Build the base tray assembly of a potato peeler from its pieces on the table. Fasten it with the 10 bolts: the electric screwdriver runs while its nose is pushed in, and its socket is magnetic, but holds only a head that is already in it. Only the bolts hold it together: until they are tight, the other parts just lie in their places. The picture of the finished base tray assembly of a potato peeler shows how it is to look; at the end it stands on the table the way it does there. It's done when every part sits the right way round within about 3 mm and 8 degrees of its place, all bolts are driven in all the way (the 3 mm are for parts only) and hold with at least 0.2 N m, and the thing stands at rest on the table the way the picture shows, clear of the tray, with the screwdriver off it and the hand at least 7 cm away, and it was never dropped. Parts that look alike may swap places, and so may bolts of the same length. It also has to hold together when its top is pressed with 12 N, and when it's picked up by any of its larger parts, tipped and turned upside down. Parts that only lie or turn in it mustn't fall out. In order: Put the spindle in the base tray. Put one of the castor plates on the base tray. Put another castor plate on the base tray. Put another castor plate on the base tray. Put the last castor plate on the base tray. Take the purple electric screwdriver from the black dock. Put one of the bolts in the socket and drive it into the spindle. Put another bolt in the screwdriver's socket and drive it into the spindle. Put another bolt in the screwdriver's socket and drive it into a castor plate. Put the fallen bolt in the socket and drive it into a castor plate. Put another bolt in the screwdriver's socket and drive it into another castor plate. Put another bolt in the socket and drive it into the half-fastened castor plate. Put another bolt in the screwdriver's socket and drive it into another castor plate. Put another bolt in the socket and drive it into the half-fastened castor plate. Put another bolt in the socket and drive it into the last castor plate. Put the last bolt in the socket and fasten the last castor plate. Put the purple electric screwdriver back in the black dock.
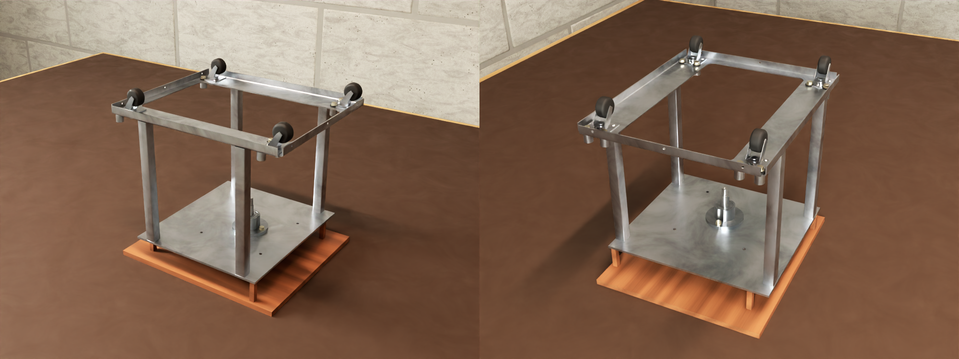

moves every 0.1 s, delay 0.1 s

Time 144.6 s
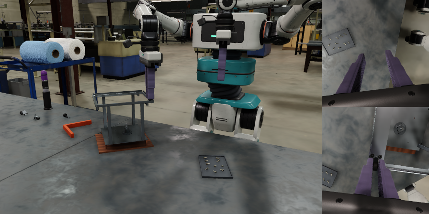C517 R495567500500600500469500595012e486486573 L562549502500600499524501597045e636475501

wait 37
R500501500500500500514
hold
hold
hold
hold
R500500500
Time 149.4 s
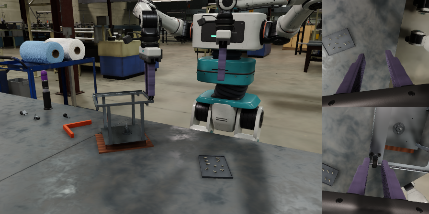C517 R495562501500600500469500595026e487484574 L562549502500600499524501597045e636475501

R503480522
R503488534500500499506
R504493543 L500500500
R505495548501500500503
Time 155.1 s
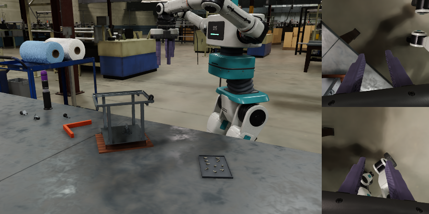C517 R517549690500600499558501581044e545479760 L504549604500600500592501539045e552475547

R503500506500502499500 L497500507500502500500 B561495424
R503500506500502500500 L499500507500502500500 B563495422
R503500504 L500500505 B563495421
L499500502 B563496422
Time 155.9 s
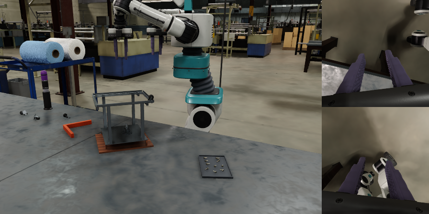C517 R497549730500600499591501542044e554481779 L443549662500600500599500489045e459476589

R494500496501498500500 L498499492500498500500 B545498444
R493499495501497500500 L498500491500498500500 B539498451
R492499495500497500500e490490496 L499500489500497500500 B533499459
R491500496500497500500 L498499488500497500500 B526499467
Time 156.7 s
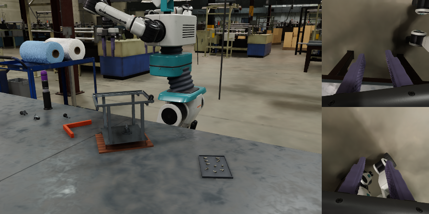C517 R484549750501600500596500528044e548474785 L420549692500600500596500473045e419475616

R486500492500496501500 L495499483500495500500 B513500518
R483500493500495500500 L494501483499495500500 B523501529
R483501493500495500500 L494501482499495500500 B532501540
R484501491500495500500 L495501482500495500500 B539502549
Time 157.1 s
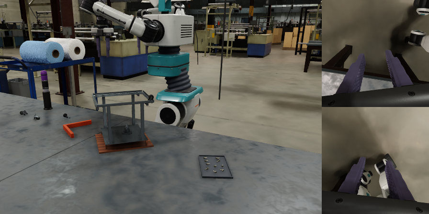C517 R469549747500600500592500538044e531472787 L413549682499600500599501484045e416476607

R487500491500495500500 L497500483500496500500 B545502557
R489500492500496500500 L499500485500496499500e504498487 B551503564
R490500493500497500500e491495493 L499501487500496499500 B555503570
R491500493500497500500 L500501489500497500500 B557504574
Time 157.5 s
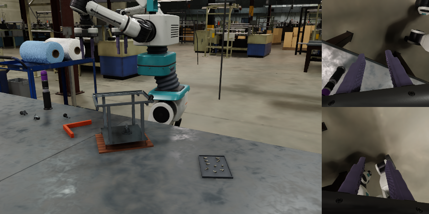C517 R426549737501600500578500562044e470470789 L389549659499600500599501512045e409475584

R495500493 L501500491 B559504576
R498500495500499500500 L501499494500499500500 B559505576
B558504575
L500500500 B556504572
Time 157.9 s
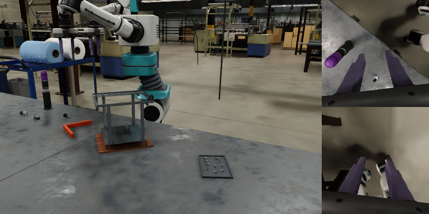C517 R388549720501600500562499579044e428469782 L371549636499600500594501535045e407476570

R502500502 L500500502 B552503567
R503500504499501501500 L499500505499501500500 B547503561
R504499507499503501500 L497500508499503500500 B541502554
R504499510500503500500 L496499509500504500500 B535502545
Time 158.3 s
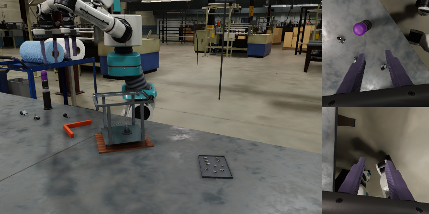C517 R356549699501600500544500590044e382469768 L357549613499600500585501553045e405475556

R504500512500503500500 L494499511500503500500 B527501535
R505500513500504500500 L493500513500504500500 B519500525
R505499516500505500500 L492500516500505500500 B510500513
R505499516500505501500 L492499516500504501500 B503500506
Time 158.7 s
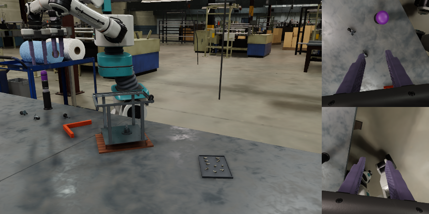C517 R342549689501600500539500592044e362471761 L348549603500600500581500558045e402476552

R504500512 L495499511500503501500 B500500511
R502500502500500500500 L500499501500501500500 B499500524
R498500489500498499500 L505501490500497500500 B499500538
R496500481501495500500 L510501483500495500500 B499500550
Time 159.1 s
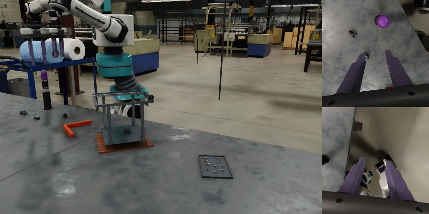C517 R342549690500600499539501592044e359473762 L348549604500600499582500558045e403476553

R497500481501495500500 L512500483500495500500 B499500559
R499499483500496500500e495492483 L512499486500496500500 B499500566
R500500487499496500500 L511500489500496500500 B499500571
R500500490499497500500 L509500492500497500500 B499499573
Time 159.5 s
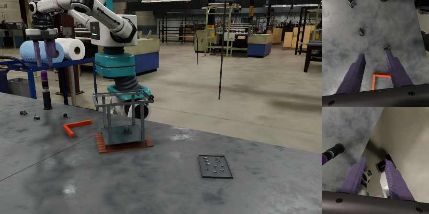C517 R340549664501600500516500599044e342469737 L366549582500600499565501576045e430476543

R501500494500498500500 L505500496500498500500 B499499572
B499500569
R499500502500501500500 L498500501500501500500 B499500563
R498500506499502500500 L495500503500502500500e493496503 B499500554
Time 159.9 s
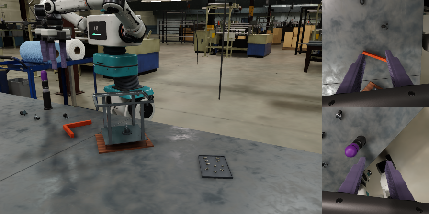C517 R344549636501600501488500599044e327469705 L393549564499600499541501591045e467476544

R497500511499503500500 L490500506500503499500 B499500544
R495500514500504500500 L485499508500504499500 B499500532
R494500516500505500500 L482500508500505500500 B499500519
R493500518500505500500 L480500509500505500500
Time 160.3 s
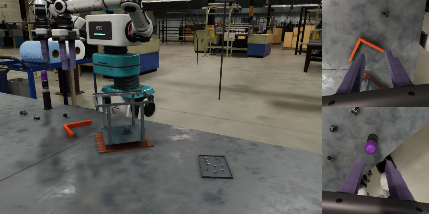C517 R347549629501600500481500598044e323470699 L401549561500600500535500594045e473475548

R494500518500505500500 L481500509500505500500
R495501514500504500500 L486500507500504500500
R497500508 L493500503
L498500501
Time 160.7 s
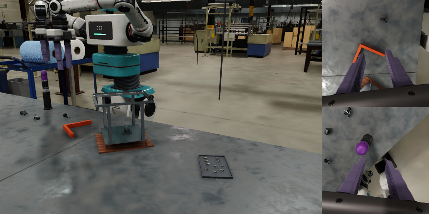C517 R345549635501600500486500599044e322473706 L394549564501600500540500592045e467475549

hold
L499500500
R500500500500501500500
hold
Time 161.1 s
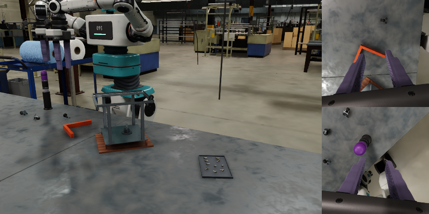C517 R345549635501600500487500599044e322473706 L394549564500600500540500592045e467475550

hold
hold
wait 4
L500502501500502500503
L499505502500506500500
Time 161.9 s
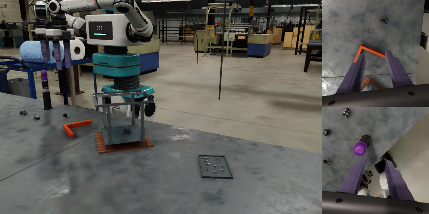C517 R345549635501600500487500599044e322473706 L394549564500600500541500591045e467476549

L498510504500512500496
L497517506500519500500
L495525509500528500488
L493532512500535500500
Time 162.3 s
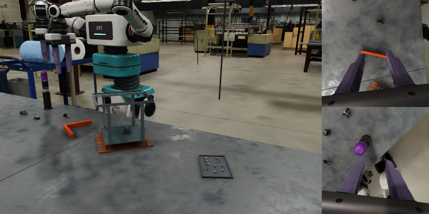C517 R345549635501600500487500599044e322473706 L392555566500600500561500579048e465478549

L492536513500540500486
L491536513500542500500e485519499
L491536513500542501496
L493536513500543501500
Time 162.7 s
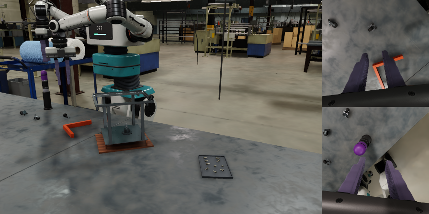C517 R345549635501600500487500599044e322473706 L388571572500600500596500529026e458487548

L493537514500543500500
L492539514500542500500
L493536514500538500500e484519504
L494529512500532501500
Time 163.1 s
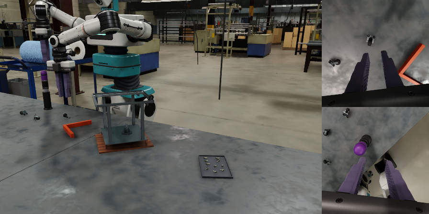C517 R345549635501600500487500599044e322473706 L385588579500600500594500465026e451498548

L495524508500523501500
L498523505500513500500
L499518502500506500500
L500513501
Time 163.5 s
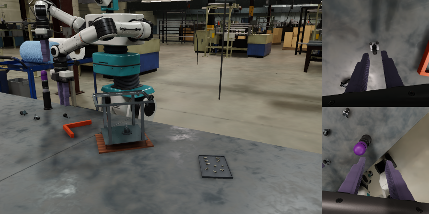C517 R345549635501600500487500599044e322472706 L383599582500600500579500439026e446504550

L500508500
L500505500
hold
hold
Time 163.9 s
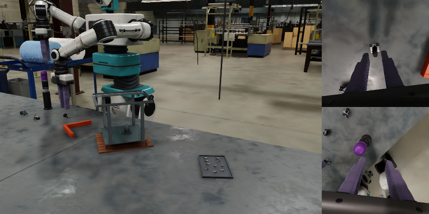C517 R345549635501600500487500599044e322472706 L383602582500600500579500438026e446507550

L500500499
hold
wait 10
L499504501
L499508501
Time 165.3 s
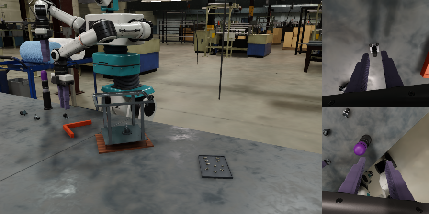C517 R345549635501600500487500599044e322472706 L383602582500600500579500438026e445507550

L500513500500501500500
L499517499
L499516500
L499512501
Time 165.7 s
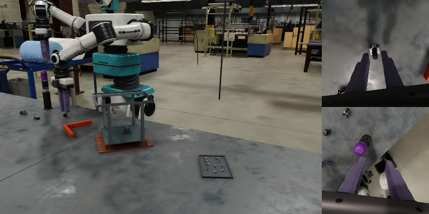C517 R345549635501600500487500599044e322472706 L383608582500600500578500438026e444511551

L500509500
L500507500
L500504500
hold
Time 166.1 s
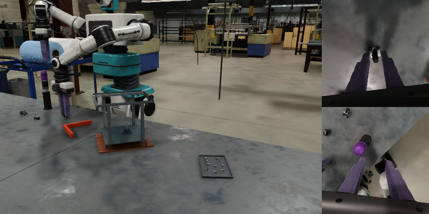C517 R345549635501600500487500599044e322472706 L383612582500600500578500438026e444513551

hold
L500500500501500500474
hold
hold
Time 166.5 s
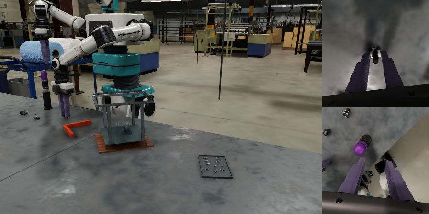C517 R345549635501600500487500599044e322472706 L383612582500600501578501438026e444513551

hold
hold
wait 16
R499500498 L500496500
R497500496500501499500 L500489500
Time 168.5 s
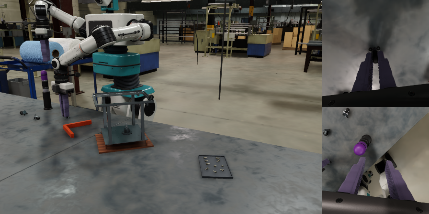C517 R345549635501600500487500599044e322472706 L383612582500600501578501437012e444513551

R494500492500502498500 L501481499500498500500
R492501488499502498500 L504475497500495500500
R489503482499503497500 L509474491500489500500
R486504477499505496500 L514477485500481500500e518482491
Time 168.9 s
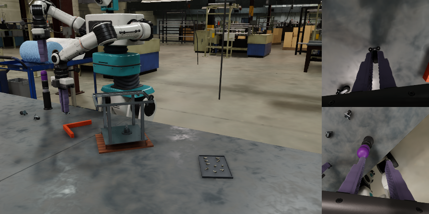C517 R342549631504600499490501600044e321473703 L384603581499600501582501442012e448507549

R484508475499505495500 L520477479500473499500
R483512474499505494500 L525474475500468499500
R484516475499506494500 L527471472500465500500
R485519477499506495500 L526469471500464500500
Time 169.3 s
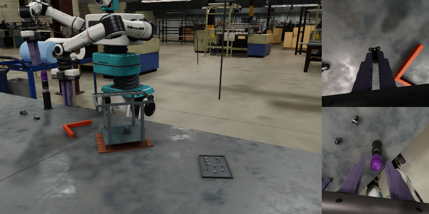C517 R336552621511599498497502600044e320475696 L392593573499600500597501475012e458501545

R486522480499506495500 L525468472500464499500
R488524482499506495500 L525469473500464499500e535482498
R490527483499506495500e498515484 L526470473500464499500
R491528485499505495500 L527469472500464499500
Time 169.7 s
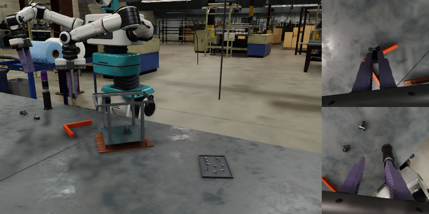C517 R329564611521598496508502600044e318483686 L405578558499600500593501537012e479491542

R492528486499505495500 L527469472500464500500
R492530487500505495500 L527470471500464500500
R493530487500505496500 L527471470500464499500
R493530487499505496500 L527472470500464499500e527491506
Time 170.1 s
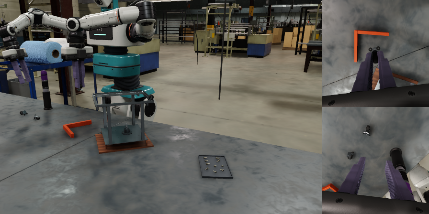C517 R326575605528596495515501599044e317489680 L416565547499600499564501577012e491488543

R492529488499505495500 L528477469500463500500
R492529487499505495500 L531484467500463500500
R493527489500505496500 L531492467500466499500
R495524492500504497500 L527497470500470499500
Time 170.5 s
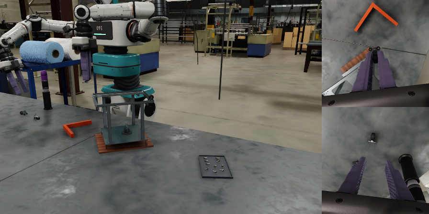C517 R323588600535593492522500597044e316499673 L429555533499600499512501599012e504487546

R497520495 L521503477500476499500e513502504
R498518497499501499500 L516508483499483500500
R499514498 L509513490499490500500
R499509499 L504518496500495500500
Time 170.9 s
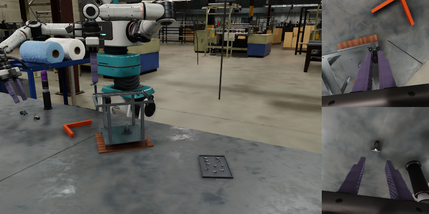C517 R321599597538592490526499596044e317507669 L440557522499600499473501596012e511490548

R499506500 L502517499
R500505500 L501512500
L500507500
R500502500 L500504500
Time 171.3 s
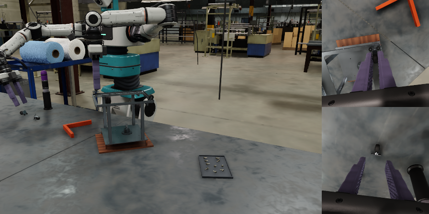C517 R321601597538592490526500597044e317508668 L441563522500600499470501595012e511491548

L500502500
hold
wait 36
R501501500
R502504500501501500500 L500502500
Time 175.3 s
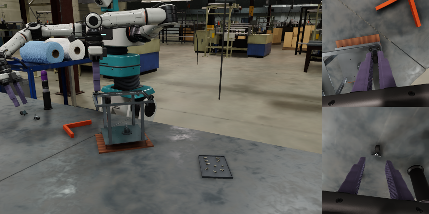C517 R321601597538592490526500596044e317509668 L441564522499600499470501595012e511492548

R503509501 L500505500
R504514500 L501505500
R505516499 L501504500
R505513498 L500503500
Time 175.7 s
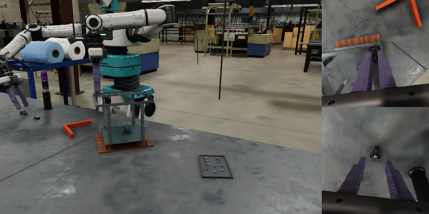C517 R323606597538592491527499596044e318510667 L441566522499600499470501595012e511492547

R504510499 L500503500
R502508499 L500502500
R501507499 L500502500
R501504499
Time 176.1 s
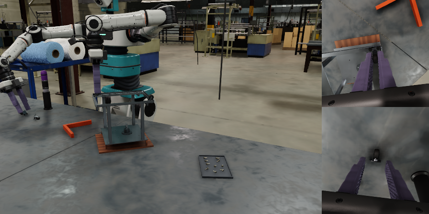C517 R324611596538592491527499596044e318513666 L441567522499600499470501595012e511493547

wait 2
R500500500500500500460
R500500500500500500460
R500500500500500500460
hold
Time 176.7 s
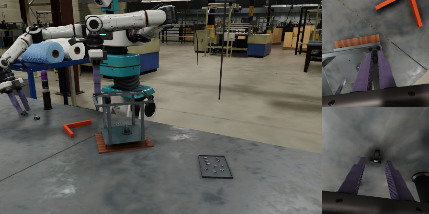C517 R324611596538592490527499596044e319514666 L441567522499600499470500596012e511493547

R500500500500500500471
R500500500
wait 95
L500500500500500499515
L500500500500500499514
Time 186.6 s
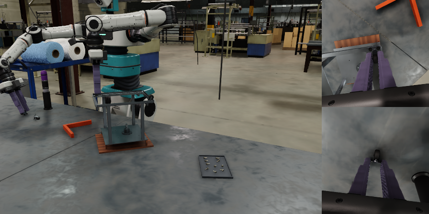C517 R324611596538592490527499596023e319514666 L441567522500600499470501596012e511493547

hold
hold
hold
hold
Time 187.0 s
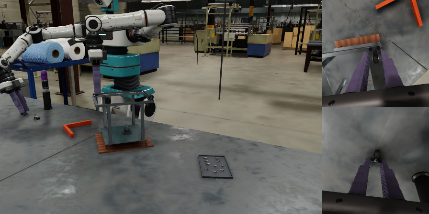C517 R324611596538592490527499596023e319514666 L441567522500600499470501595026e511493547

R500497500 L500498500
R500492500 L500495500
R500484500 L500488500
R499476501 L499480500
R499467501501500502500 L496477502500500500505
